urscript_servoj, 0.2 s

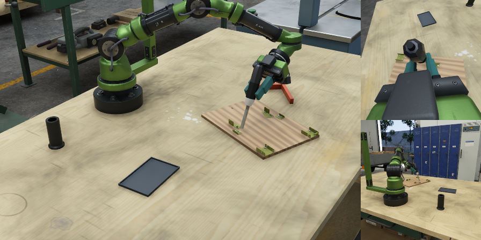R joints -29 59 2 58 -95 132 83, 469 96 889, -11 -86 -49, -99 11 3, 28. Camera 1064 -1059 1503, -53 70 -48, 80 59 -2
servoj([-0.5068, 1.0274, 0.0339, 1.0153, -1.6658, 2.3049, 1.4460])
rq_move(180)

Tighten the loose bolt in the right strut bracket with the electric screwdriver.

servoj([-0.4547, 0.9484, 0.1249, 1.1243, -1.6397, 2.2277, 1.5763])
rq_move(255)
